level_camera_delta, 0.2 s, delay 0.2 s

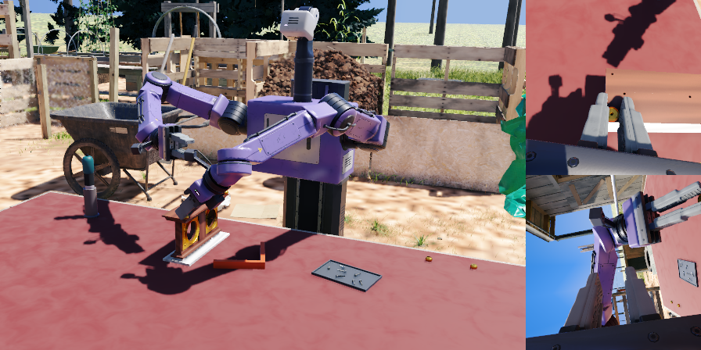R -191 312 1336, 62 0 -78, 0 100 0, 30. L -185 447 1223, -61 71 35, 50 0 87, 17. Base. Camera 593, 1 27 96, 100 -2 0

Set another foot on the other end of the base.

R500500500500500500500 L500500500500500500513 B500500500
